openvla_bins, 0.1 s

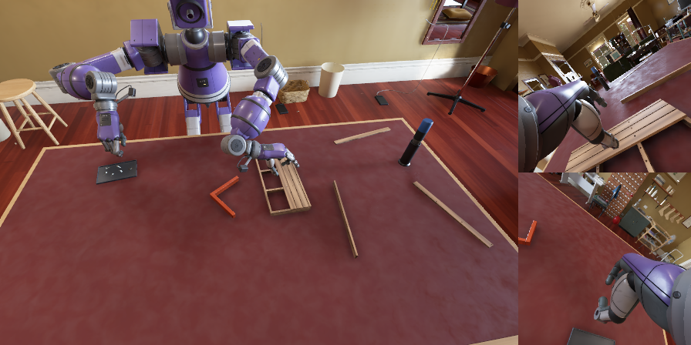R -465 -74 901, -2 68 73, 17 73 -67, 16, tips 17 25 106, 17 68 108, 7 43 74, -10 40 66. L 96 -15 966, 44 55 71, -88 44 20, 47, tips 15 -7 126, 22 -90 128, 5 -48 104, -10 -40 66. Base. Camera 789, 2 -68 -73

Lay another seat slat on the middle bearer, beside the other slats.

128 128 128 128 128 128 42 128 128 128 128 128 128 128 128 128 128 128 128 128 128 128 128 128 128 191 128 129 128 127 127 128 128 127 126 128 128 128 128 128 128
